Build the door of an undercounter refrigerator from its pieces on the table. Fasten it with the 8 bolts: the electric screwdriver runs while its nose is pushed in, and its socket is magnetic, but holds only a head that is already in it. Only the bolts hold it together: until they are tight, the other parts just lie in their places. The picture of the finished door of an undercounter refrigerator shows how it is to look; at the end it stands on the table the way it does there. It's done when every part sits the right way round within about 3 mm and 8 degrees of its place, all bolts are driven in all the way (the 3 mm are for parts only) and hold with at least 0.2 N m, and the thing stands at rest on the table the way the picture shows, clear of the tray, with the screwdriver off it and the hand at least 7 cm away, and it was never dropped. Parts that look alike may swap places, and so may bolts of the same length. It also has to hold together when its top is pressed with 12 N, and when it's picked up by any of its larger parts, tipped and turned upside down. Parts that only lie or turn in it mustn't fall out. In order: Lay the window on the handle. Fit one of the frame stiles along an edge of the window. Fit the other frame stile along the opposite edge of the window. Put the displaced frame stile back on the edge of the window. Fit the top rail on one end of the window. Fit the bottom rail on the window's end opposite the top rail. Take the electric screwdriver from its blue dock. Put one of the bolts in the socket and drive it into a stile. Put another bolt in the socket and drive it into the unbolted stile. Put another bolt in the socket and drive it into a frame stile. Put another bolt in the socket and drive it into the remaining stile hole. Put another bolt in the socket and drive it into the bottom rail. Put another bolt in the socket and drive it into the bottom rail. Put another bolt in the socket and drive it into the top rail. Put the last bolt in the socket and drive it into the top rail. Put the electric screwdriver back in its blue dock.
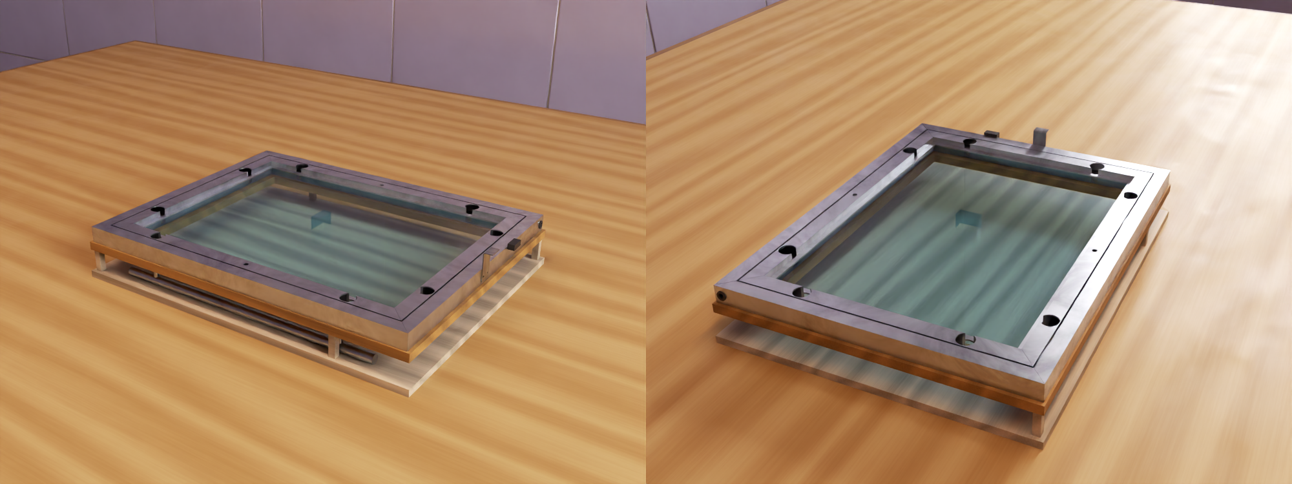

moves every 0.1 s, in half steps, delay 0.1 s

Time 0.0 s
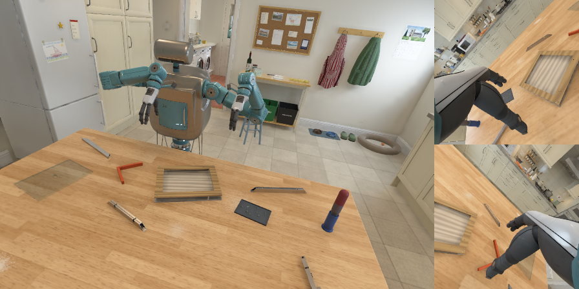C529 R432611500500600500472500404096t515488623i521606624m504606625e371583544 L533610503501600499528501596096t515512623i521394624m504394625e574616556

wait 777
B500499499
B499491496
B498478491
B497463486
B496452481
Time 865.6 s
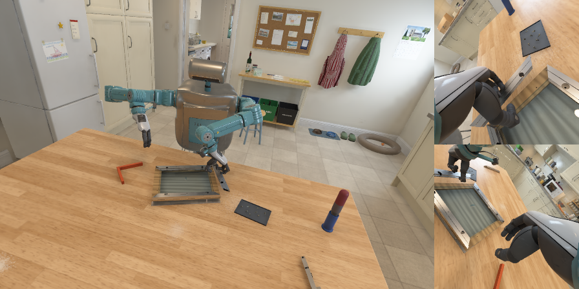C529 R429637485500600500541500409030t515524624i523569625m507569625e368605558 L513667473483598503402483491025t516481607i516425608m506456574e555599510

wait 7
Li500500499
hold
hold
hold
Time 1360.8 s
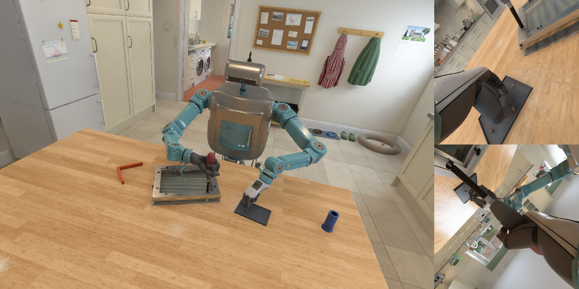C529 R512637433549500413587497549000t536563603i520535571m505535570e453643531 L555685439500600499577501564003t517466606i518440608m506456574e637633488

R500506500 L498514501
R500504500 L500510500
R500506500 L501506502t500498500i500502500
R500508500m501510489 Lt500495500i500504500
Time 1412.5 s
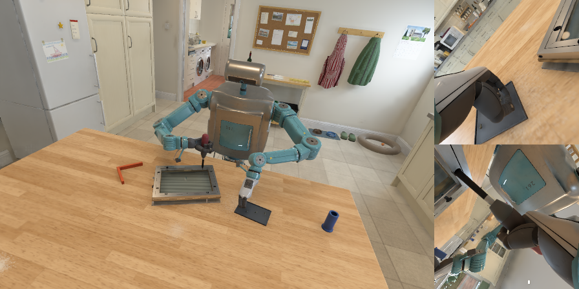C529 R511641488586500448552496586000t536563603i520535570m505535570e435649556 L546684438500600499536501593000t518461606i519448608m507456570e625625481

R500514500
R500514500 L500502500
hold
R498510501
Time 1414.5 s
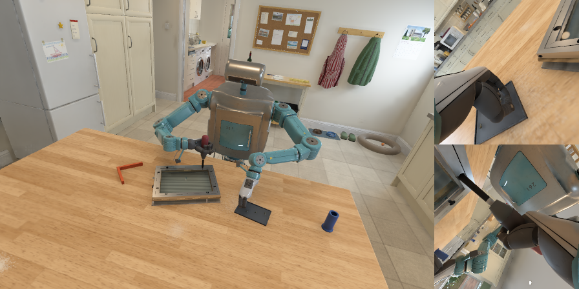C529 R511642488586501448552497586000t536563603i520535570m506535570e435649556 L547684438500600499536501593000t518461606i519448608m507456570e625625481

hold
Rm500510489
Ri502511485
hold
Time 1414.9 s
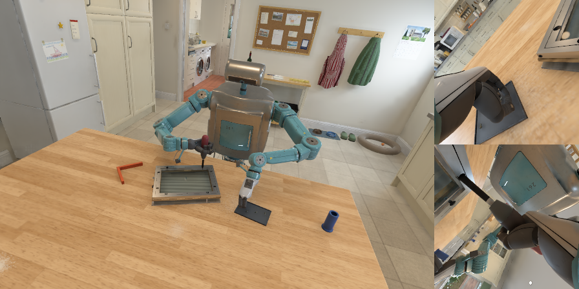C529 R511642488586501448552497586000t536563603i520535570m505535570e435649556 L547684438500600499536501593000t518461606i519448608m507456570e625625481

hold
hold
hold
hold
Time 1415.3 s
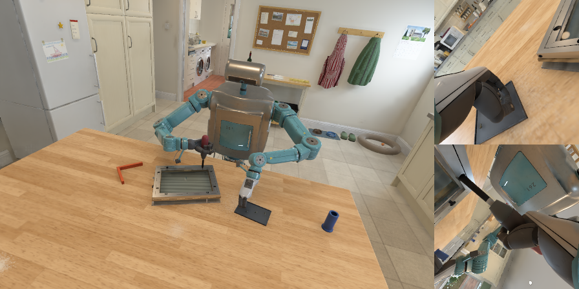C529 R511643488586501448552496586000t536563603i520535570m505535570e435650556 L547684438500600499536501593000t518461606i519448608m507456570e625625481

R500510500
hold
R498512501
hold
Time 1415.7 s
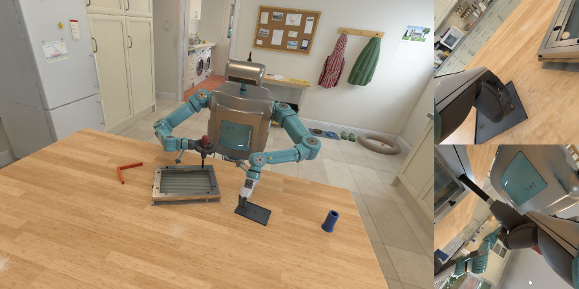C529 R511643488586501449551496586000t536563603i520535570m505535570e435650556 L547684438500600499536501593000t518461606i519448608m507456570e625625481

hold
R499510498
hold
hold
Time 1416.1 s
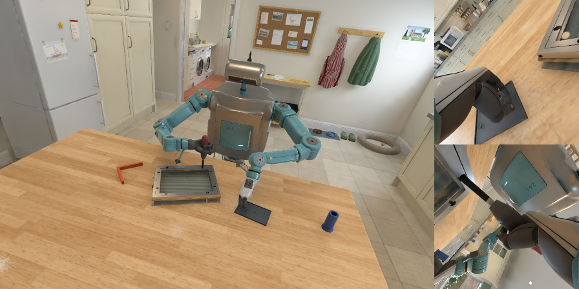C529 R511643488586501449551496586000t535563603i520536571m505535570e435649556 L547684438500600499536501593000t518461606i519448608m507456570e625625481

R498512501
hold
hold
hold
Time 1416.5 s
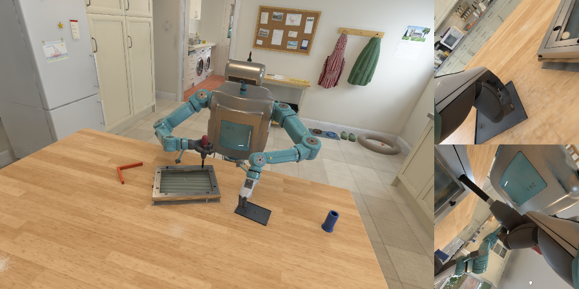C529 R511643488586501449551496586000t535563603i520536571m505535570e435649556 L547684438500600499536501593000t518461606i519448608m507456570e625625481

hold
R498510501
hold
hold
Re515524505
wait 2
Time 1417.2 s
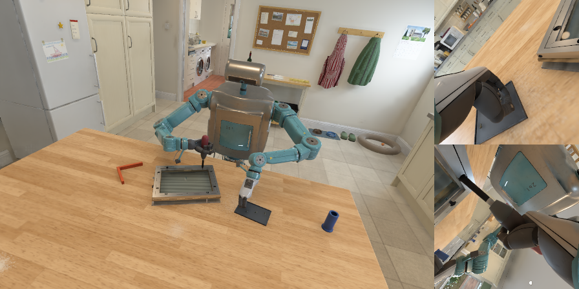C529 R511643488586501448552496586000t535563603i520536571m505535570e436652556 L547684438500600499536501593000t518461606i519448608m507456570e625625481

hold
hold
hold
hold
hold
Rm501509488
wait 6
R500506500 L500496500
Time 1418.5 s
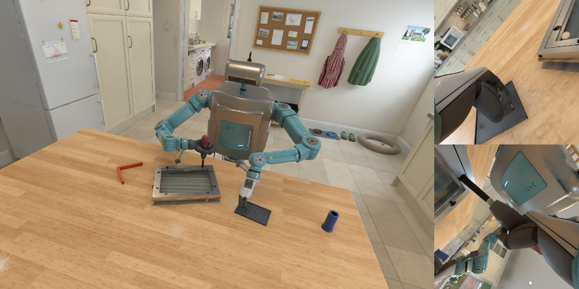C529 R511643488586501449551497586000t536563603i520535571m506534569e437652556 L547684438500600499536501593000t518461606i519448608m507456570e625625481

R500500500 L500490500
R500486500 L499482503500502500500
R500472500 L498478505502506499500
R504454499i501511485m500510489 L496478512502514499500
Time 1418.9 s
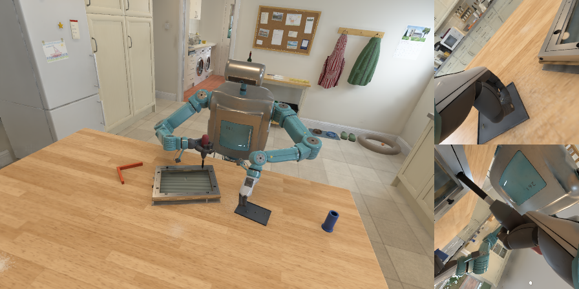C529 R511640488586500449551496586000t536563603i520535571m506534569e436651555 L546681439501600499537501593000t518461606i519448608m507456570e626624481

R511442496500502500500 L494478519501522497500
R522432490 L491486527503528497500
R531426487500502500500 L491494533503532497500
R543422483500504500500 L491500535503536497500
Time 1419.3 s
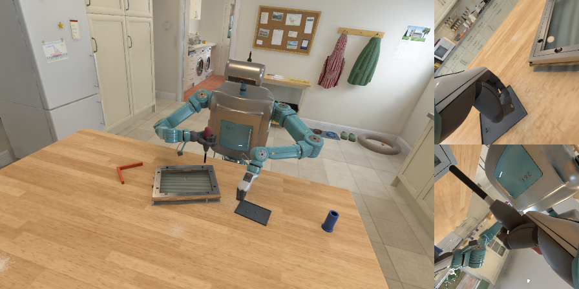C529 R515626486585500448552497585000t535563603i519535571m506535570e436647550 L545677444503600500554498584000t518461606i519448608m507456570e628621481

R550418480500506500500 L491500535504538494500e506488500
R556416478 L489502536504538494500
R558414477501504502500i502511485 L489502536505536496500
R558414477503506501500 L489502536505536496500
